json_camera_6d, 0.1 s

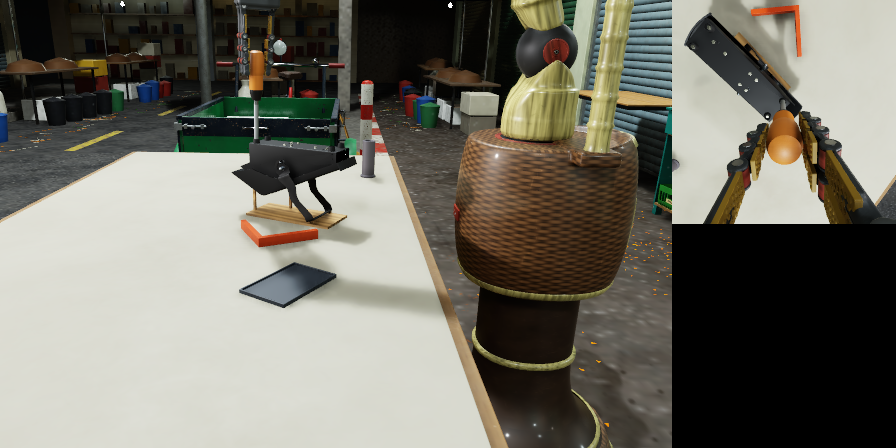R -178 -354 1232, -6 94 33, -92 7 -38, 36. Base. Camera 400, 1 -95 -31
{"arm": {"position": [-0.178, -0.354, 1.232], "rotation": [0.377, 0.328, -0.866, -0.924, 0.071, -0.376], "gripper": 0.036}, "base": [0.000, 0.000, 0.000]}

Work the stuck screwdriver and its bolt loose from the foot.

{"arm": {"position": [-0.170, -0.335, 1.237], "rotation": [0.378, 0.319, -0.869, -0.925, 0.090, -0.369], "gripper": 0.020}, "base": [0.000, 0.000, 0.000]}
